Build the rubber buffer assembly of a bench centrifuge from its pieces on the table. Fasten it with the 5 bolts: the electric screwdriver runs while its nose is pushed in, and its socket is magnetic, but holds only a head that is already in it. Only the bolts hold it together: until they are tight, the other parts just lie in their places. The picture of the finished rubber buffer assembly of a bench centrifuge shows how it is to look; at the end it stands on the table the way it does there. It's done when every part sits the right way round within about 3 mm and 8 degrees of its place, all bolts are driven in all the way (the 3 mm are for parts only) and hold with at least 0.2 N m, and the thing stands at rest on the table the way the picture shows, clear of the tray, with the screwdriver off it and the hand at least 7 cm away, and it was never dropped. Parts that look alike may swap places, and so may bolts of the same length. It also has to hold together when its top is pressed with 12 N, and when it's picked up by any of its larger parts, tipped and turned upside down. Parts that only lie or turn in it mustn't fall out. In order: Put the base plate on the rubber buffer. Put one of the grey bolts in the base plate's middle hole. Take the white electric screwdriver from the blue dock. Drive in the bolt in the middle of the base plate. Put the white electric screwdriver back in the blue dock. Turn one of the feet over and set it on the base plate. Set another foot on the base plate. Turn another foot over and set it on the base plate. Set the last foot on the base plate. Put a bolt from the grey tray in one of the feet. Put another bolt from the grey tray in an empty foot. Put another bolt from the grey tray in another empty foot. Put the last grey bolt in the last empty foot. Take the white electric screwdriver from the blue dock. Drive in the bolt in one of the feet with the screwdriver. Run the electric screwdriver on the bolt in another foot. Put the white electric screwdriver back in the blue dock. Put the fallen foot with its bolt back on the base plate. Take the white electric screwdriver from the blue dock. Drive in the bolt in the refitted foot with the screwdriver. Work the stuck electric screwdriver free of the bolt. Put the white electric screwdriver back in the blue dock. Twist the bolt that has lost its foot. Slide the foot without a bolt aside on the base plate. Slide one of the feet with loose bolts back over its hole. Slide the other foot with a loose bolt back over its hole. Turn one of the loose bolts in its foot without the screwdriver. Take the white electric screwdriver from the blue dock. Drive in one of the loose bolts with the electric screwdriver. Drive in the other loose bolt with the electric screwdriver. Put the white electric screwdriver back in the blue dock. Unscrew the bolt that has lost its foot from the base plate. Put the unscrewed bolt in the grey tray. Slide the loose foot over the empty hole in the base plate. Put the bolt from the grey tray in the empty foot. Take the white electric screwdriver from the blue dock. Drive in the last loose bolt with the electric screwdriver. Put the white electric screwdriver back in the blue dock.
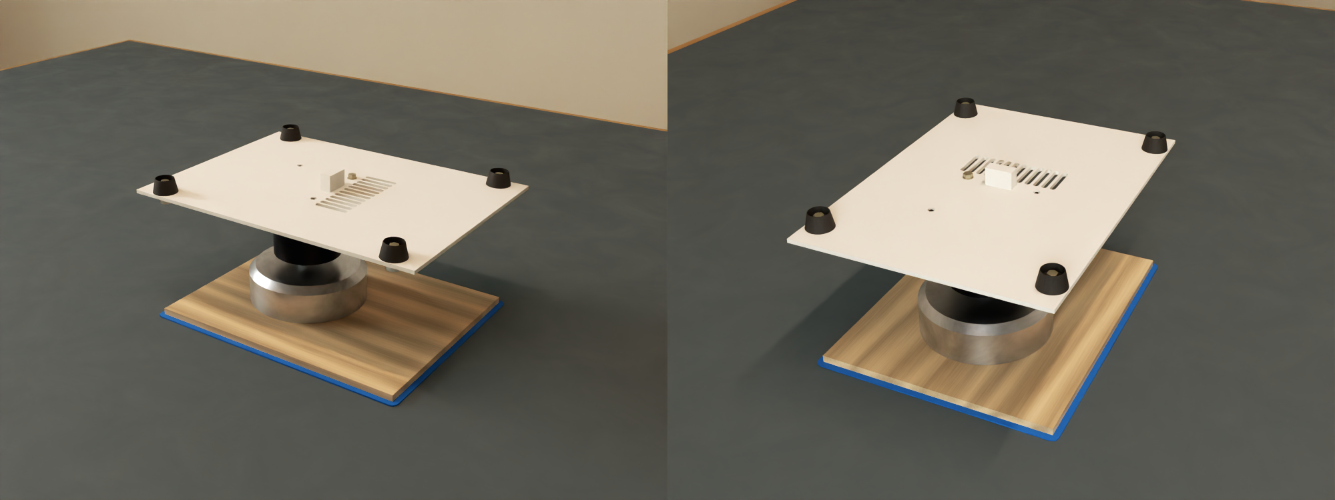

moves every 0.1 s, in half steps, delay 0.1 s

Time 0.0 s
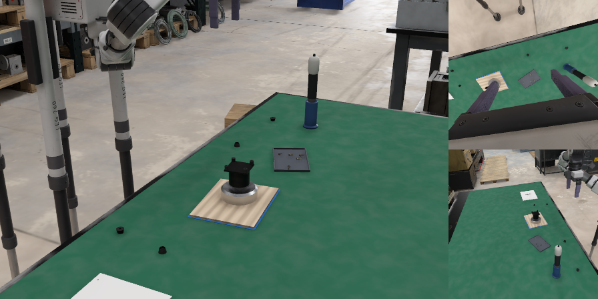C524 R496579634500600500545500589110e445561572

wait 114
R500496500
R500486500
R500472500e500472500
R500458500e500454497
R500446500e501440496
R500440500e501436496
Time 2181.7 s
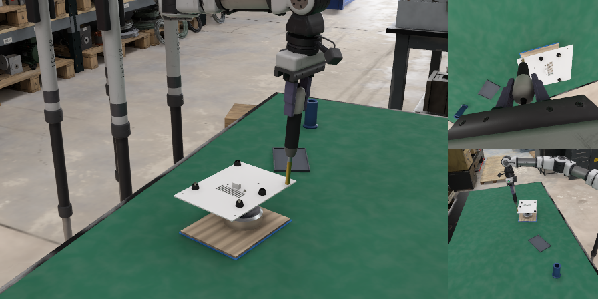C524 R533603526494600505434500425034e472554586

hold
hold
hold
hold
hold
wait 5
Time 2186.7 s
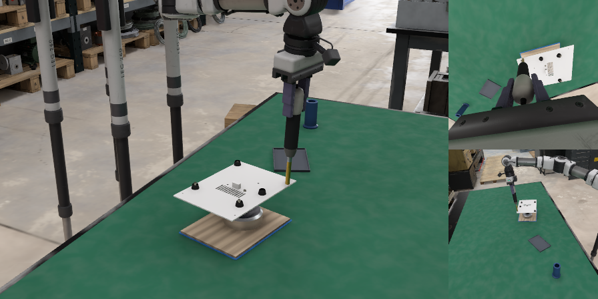C524 R532603525496600507434503425034e471555586

R495498504498500496500
R496500502498500496500
R496500502498500496500
R500500500500500497500
R504500495503500502500
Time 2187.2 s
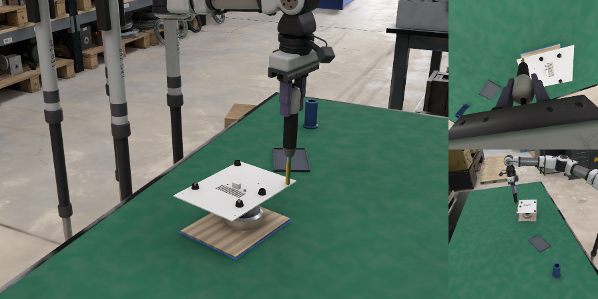C524 R531603526499600505434503425034e466555585

R509502494504500505500
R509502494504500505500
R506504495504500505500
R506504492506500505500
R502504494503500502500
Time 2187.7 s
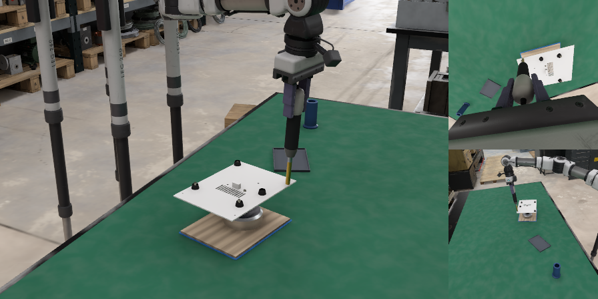C524 R533603524494599509434503425034e476555586

R497504500498500499500
R492502507495500496500
R492500507495500494500
R492502507495500494500
R494502508496500495500
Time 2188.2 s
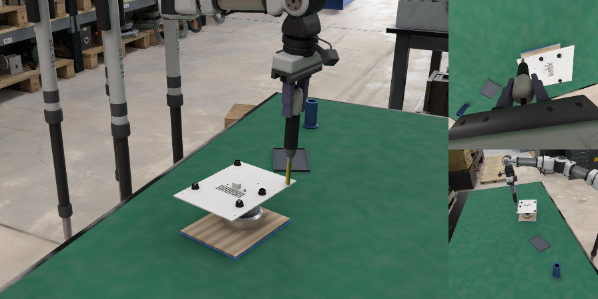C524 R532603525497600507434503425034e472555586

hold
R503502500502500501500
R506504495505500504500
R509504494505500506500
R509504494505500506500
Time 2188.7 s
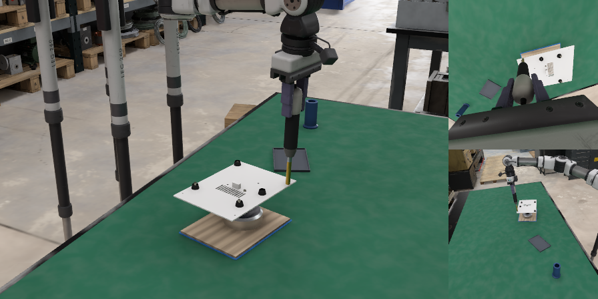C524 R532603525496600507434503425034e472555586

R509504494505500506500
R502504497503500502500
R496502502500500497500
R492500504496500495500
R491500506495500494500
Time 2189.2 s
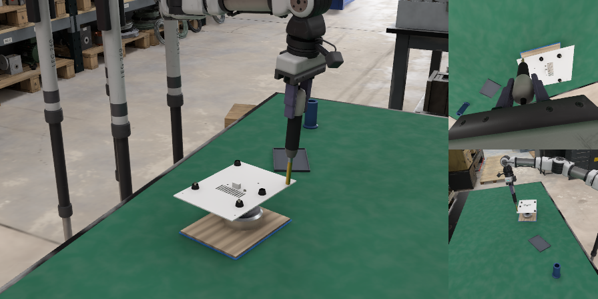C524 R532603525495600508434503425034e474555586

R492500507496500495500
R492500507496502495500
R495500504498500496500
R499500502500500500500
R504500498
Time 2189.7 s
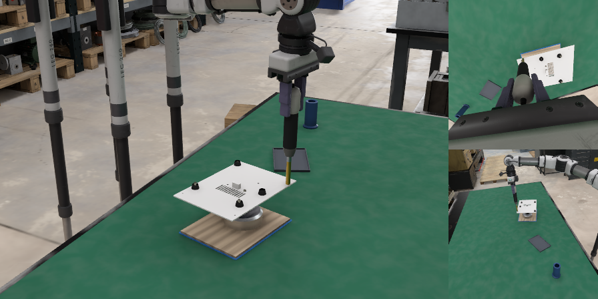C524 R531603526499600506434504425034e467555585

R507500498502500504500
R504500495503500502500
R504500495503500502500
hold
hold
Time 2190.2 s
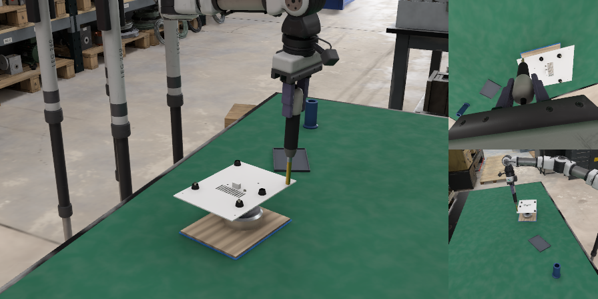C524 R532603525496600508434503425034e472555586

hold
hold
hold
hold
hold
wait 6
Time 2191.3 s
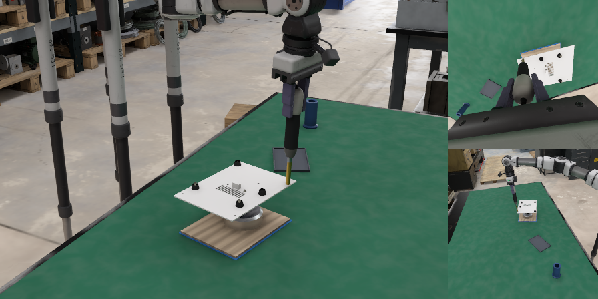C524 R532603525496600508434503425034e472555586

hold
hold
hold
hold
hold
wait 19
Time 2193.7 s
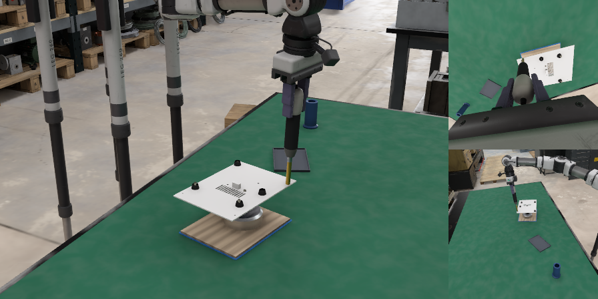C524 R532603525496600508434503425034e472555586

hold
hold
hold
hold
hold
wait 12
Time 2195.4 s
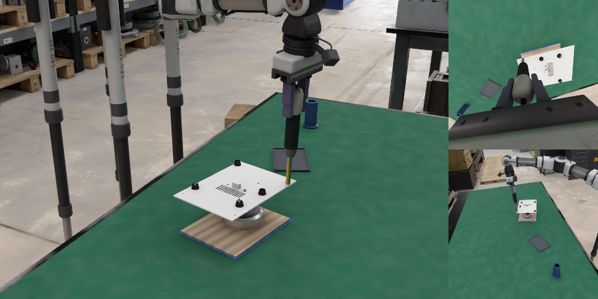C524 R532603525496600508434503425034e472555586

hold
hold
hold
hold
hold
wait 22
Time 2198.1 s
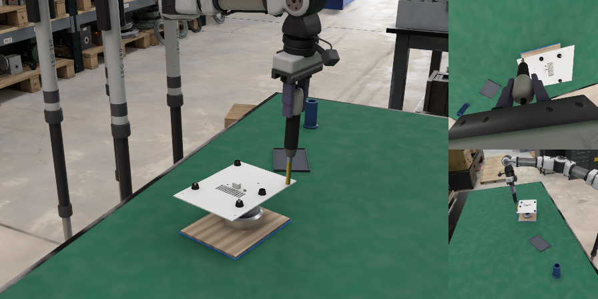C524 R532603525496600508434503425034e472555586

hold
hold
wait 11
R498498499
R500498497
R500496497
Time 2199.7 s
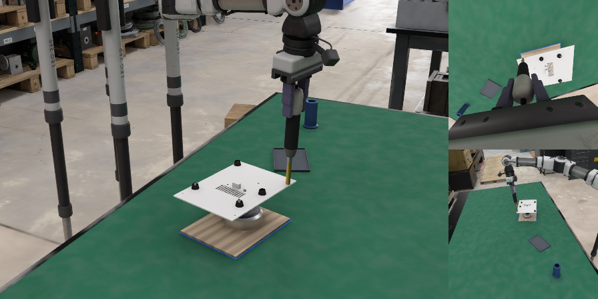C524 R532603525496600508434503425034e472555586

hold
hold
R498494499
hold
R498492499
R499492502
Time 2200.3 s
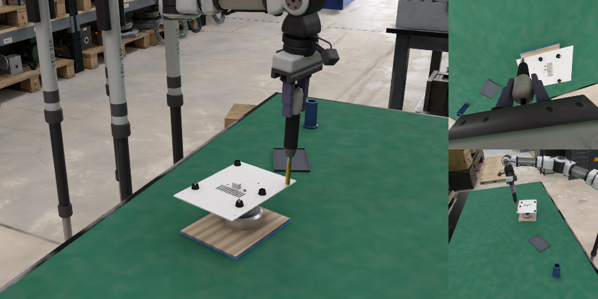C524 R532603524496600508434503425034e472555586

R499490502
R502492501
R502492501
R500492500
R498490499
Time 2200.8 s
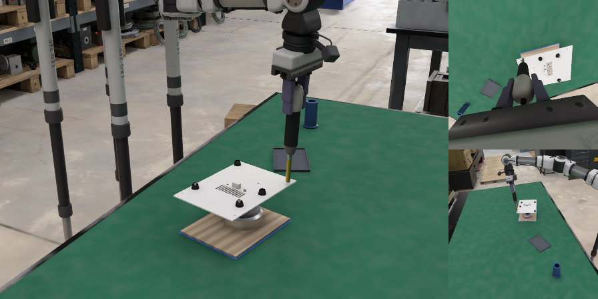C524 R532601525496600508434503425034e473554586

R500490500
hold
hold
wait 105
R500496500
R500492500498500503500
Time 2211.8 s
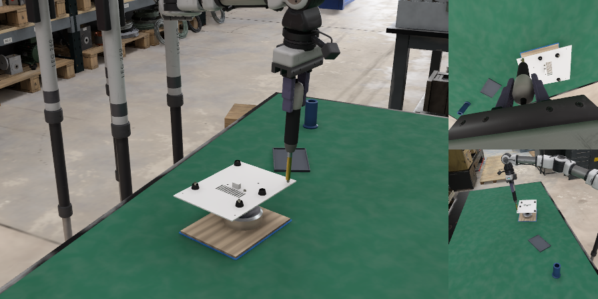C524 R532600524496600508434503425034e473554586

R499488502496500505500
R500480503
R500474503
R504470515
R506472532
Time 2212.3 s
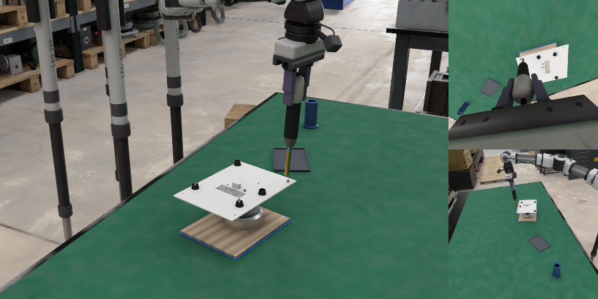C524 R532596526494600506434501425034e473551587

R512474554
R517476573498500499500
R522484594
R524488611
R527492620
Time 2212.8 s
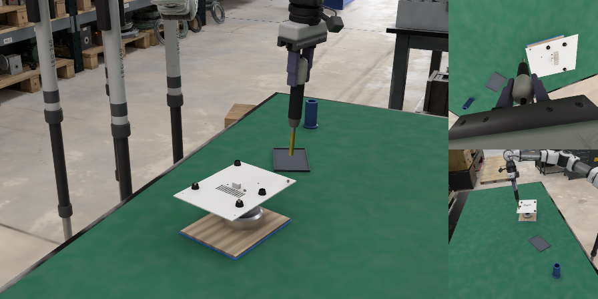C524 R536591545495600504434500425034e462547587

R527490623501500498500
R526492625500500497500
R523492625
R526494622
R529496617500500500500
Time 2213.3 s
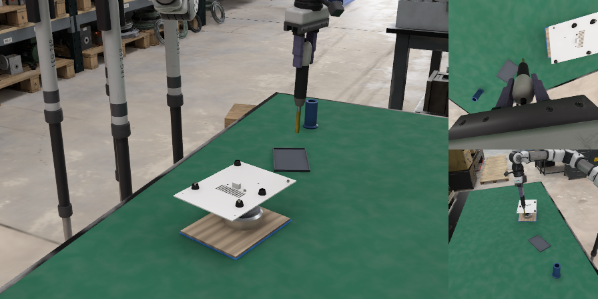C524 R542590575496600504434500425034e457543588

R532502620
R531504621500500497500
R528502622
R525498619
R524498618500500500500
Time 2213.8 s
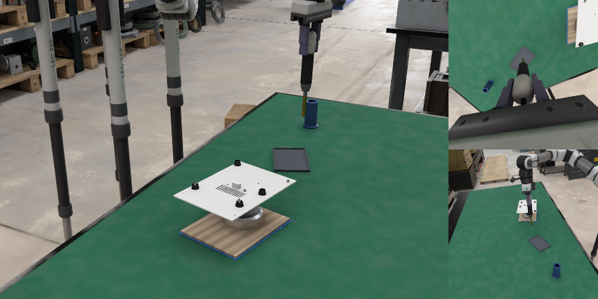C524 R549591605497600503434500425034e462539589

R524502621498500499500e549494505
R526504622e561518499
R526506622500500497500
R524506621
R522506620e576486519
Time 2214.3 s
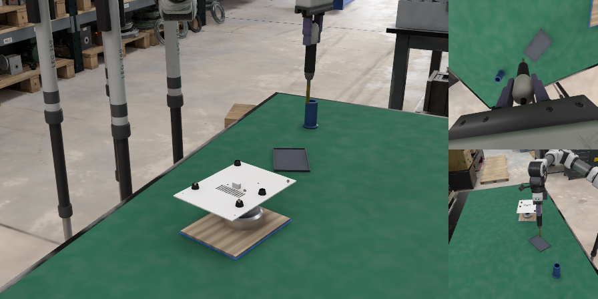C524 R555592635498600502434500425034e477538591

R523506615498500499500e586510515
R525508609e591522519
R526514608
R523520605501500498500
R522522597500500497500
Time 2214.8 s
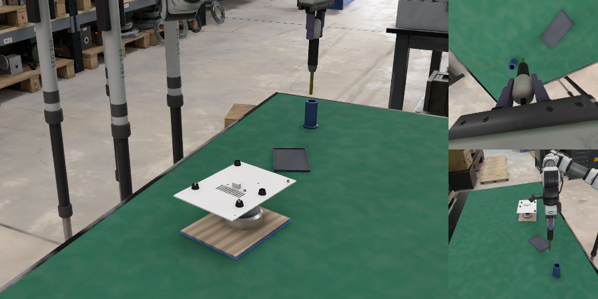C524 R561596663499600501434500425034e499540598

R517522580
R512516557
R508510536
R504502518
hold
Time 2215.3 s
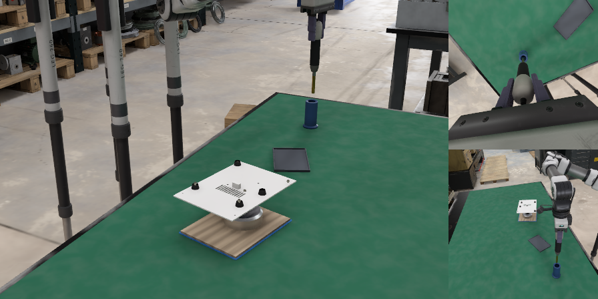C524 R564600676500600501434500425034e510539605

R500498500
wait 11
R498508499
R497522498
R496548495e504528491
R496568492
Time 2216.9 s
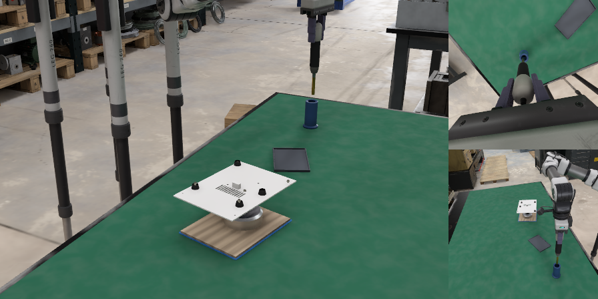C524 R564603676500600500434500425034e510541604

R496580495
R495580496
R497568500
R500554500
R501534498
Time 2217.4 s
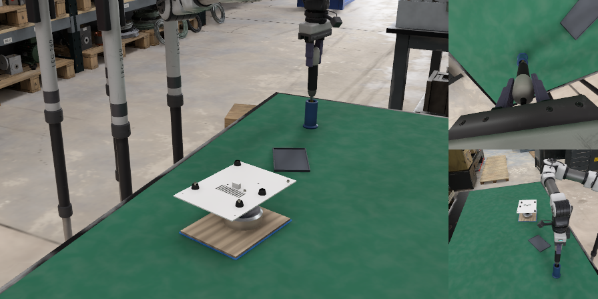C524 R563622675500600501434500425034e512550602

R500522500500500500526
hold
hold
hold
hold
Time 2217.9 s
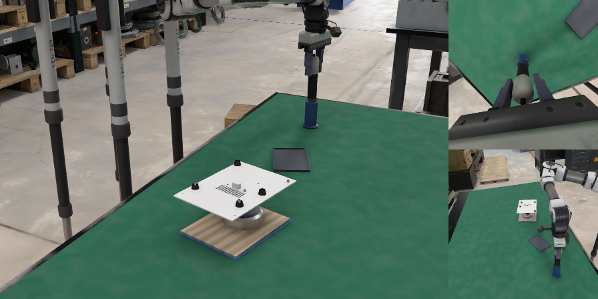C524 R563626675500600501434501425057e513551602

R500500500
hold
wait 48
R500494500
R501484498
R500464497
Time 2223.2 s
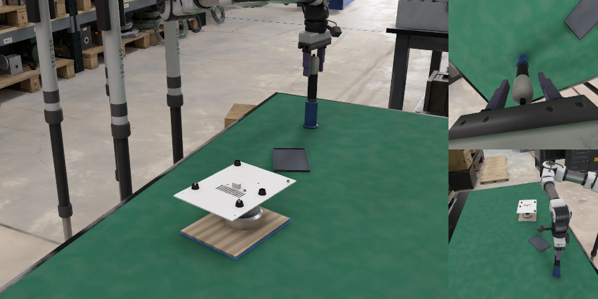C524 R563625675500600501434500425060e513551602

R500446497
R498428499
R497414500
R498410503
R496418502e491468506
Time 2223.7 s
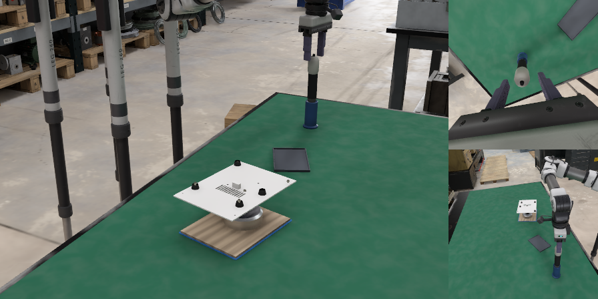C524 R563609675500600501434500425060e509542603

R496438502
R500456500
R503476500
R500490500
hold
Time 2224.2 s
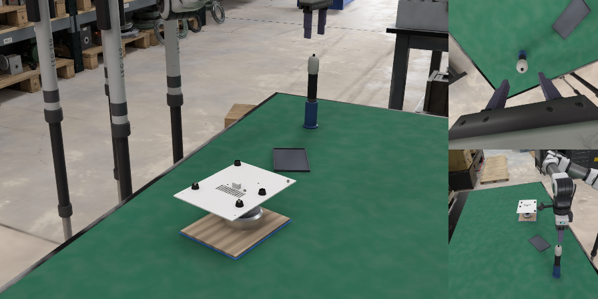C524 R563597675500600501434500425060e508538603

R500500500
hold
hold
B500497500
B500492500
B500484500
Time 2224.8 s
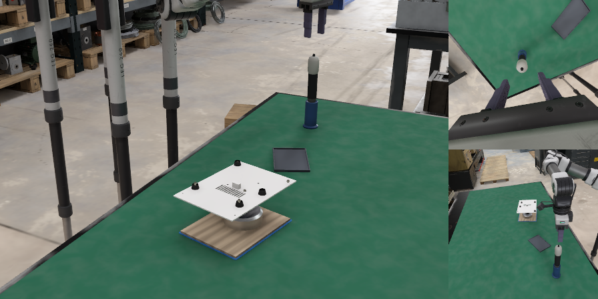C524 R562597674500600500434500425060e507538602

B500477500
B500471500
B501466500
B501461500
B501458500
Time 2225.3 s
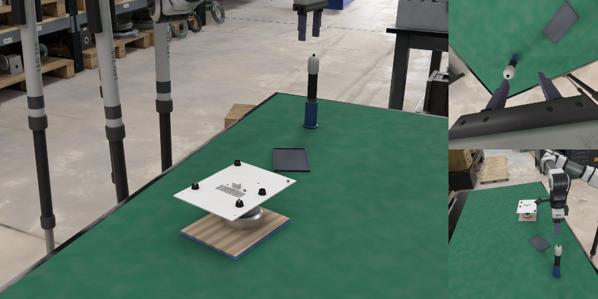C524 R556596661500600500434500425060e501538589

B500456500
B500456500
B500457500
B501459500
B501463500
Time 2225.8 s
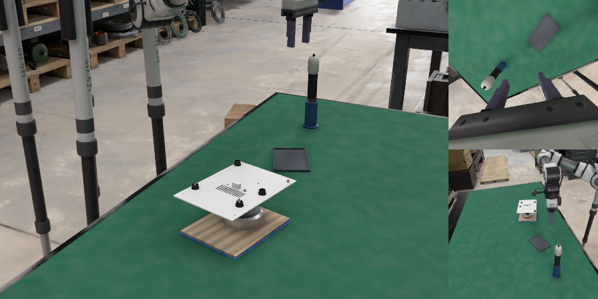C524 R546596642500600501434500425060e491538570

R500500500 B501467501
B500473500
B500479500
B500487500
hold
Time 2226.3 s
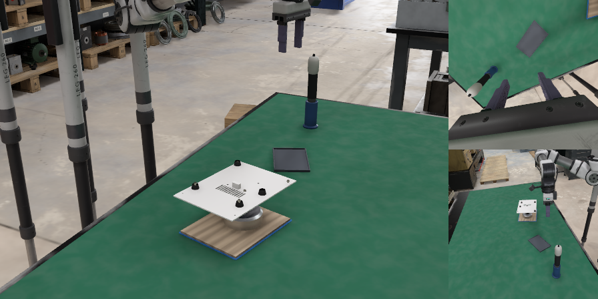C524 R540596630500600501434500425060e485538559

hold
hold
hold
hold
hold
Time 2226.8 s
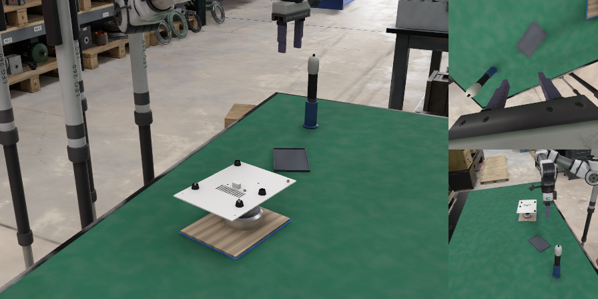C524 R540596630500600501434500425060e485538559

hold
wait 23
R500500497
R497498488500498500500
R495498474500496500500
R492498451500490500500
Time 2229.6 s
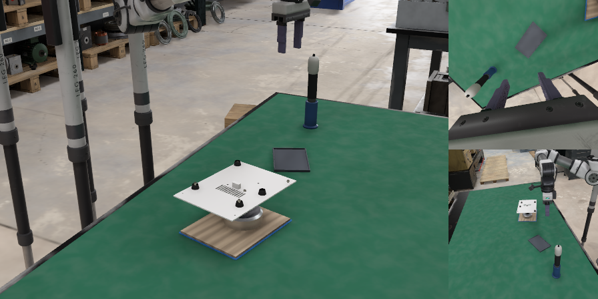C524 R539596628500600500435500424060e483538557

R489500429500484500495
R487502408500478500500
R486502392500474500500
R490506384500470500500
R492510384500468500493
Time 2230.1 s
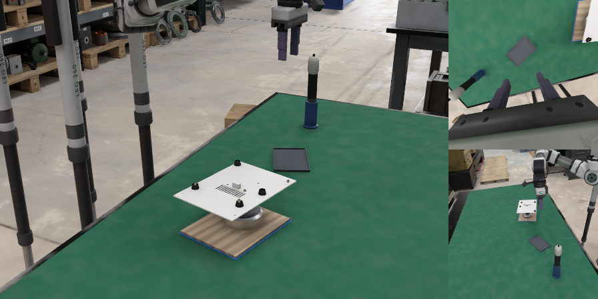C524 R537597605500600501451501413055e467544547

R493514387499468502500
R492516388497468500500
R489522389498468499500e443540479
R487528388500468500494
R491532386500468500500
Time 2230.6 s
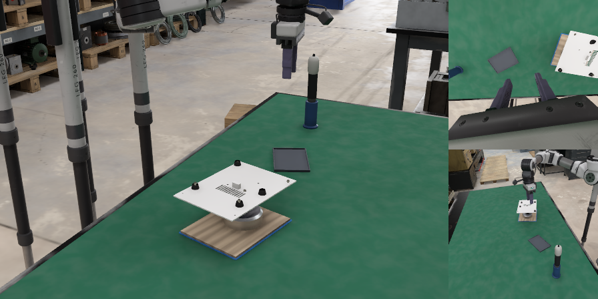C524 R535601577500600501477501403042e452554541

R496532386497466500500
R494536388498466499500
R493542390500468500493
R488556396500468500500
R487564405498468499500
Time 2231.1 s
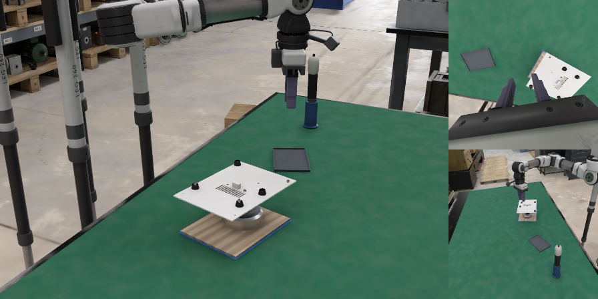C524 R533612549499600501505501400035e444562539

R485574414498468499500
R489578419498472499495
R494574435499476502500
R501564453500482500500
R502546471498488499500
